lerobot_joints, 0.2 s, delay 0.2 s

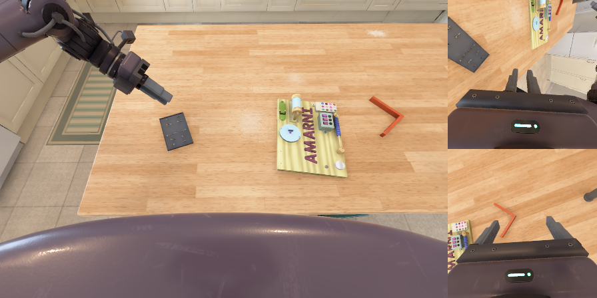R joints 71 87 -65 63 -60 3 80, 510 -709 232, 55 -15 -82, -26 -97 0, 102. L joints 89 56 -89 90 -69 44 -70, 487 154 230, -19 -73 -66, -29 -60 74, 18. Torso joints 707. Base. Head 0 62. Camera 119 -2 638, 47 0 -88, 0 -100 0
{"right_j1.pos": 70.8, "right_j2.pos": 87.5, "right_j3.pos": -65.0, "right_j4.pos": 62.7, "right_j5.pos": -60.3, "right_j6.pos": 2.8, "right_j7.pos": 80.1, "right_grip.pos": 93, "left_j1.pos": 88.5, "left_j2.pos": 56.4, "left_j3.pos": -89.2, "left_j4.pos": 90.2, "left_j5.pos": -68.7, "left_j6.pos": 44.1, "left_j7.pos": -70.0, "left_grip.pos": 17, "t1.pos": 706.8, "forward.pos": 0.0, "left.pos": 0.0, "turn_left.pos": 0.0, "pan.pos": -0.1, "tilt.pos": 62.0}

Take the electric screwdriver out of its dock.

{"right_j1.pos": 70.8, "right_j2.pos": 87.6, "right_j3.pos": -65.0, "right_j4.pos": 62.9, "right_j5.pos": -60.3, "right_j6.pos": 2.8, "right_j7.pos": 80.1, "right_grip.pos": 93, "left_j1.pos": 88.5, "left_j2.pos": 56.4, "left_j3.pos": -89.2, "left_j4.pos": 90.3, "left_j5.pos": -68.8, "left_j6.pos": 44.1, "left_j7.pos": -70.0, "left_grip.pos": 17, "t1.pos": 706.8, "forward.pos": 0.8, "left.pos": -110.8, "turn_left.pos": -0.2, "pan.pos": 0.0, "tilt.pos": 61.9}
